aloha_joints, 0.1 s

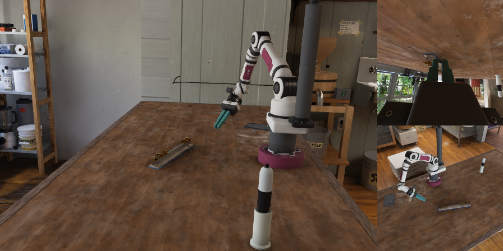R joints 71 51 101 19 82 2, 249 -236 72, 46 62 -63, -80 60 0, 6. Camera 251 1308 470, 8 -96 -25, -100 -9 2
[1.233, 0.884, 1.759, 0.337, 1.432, 0.028, 0.08]

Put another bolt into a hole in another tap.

[1.123, 0.993, 1.694, 0.303, 1.620, -0.116, 0.07]
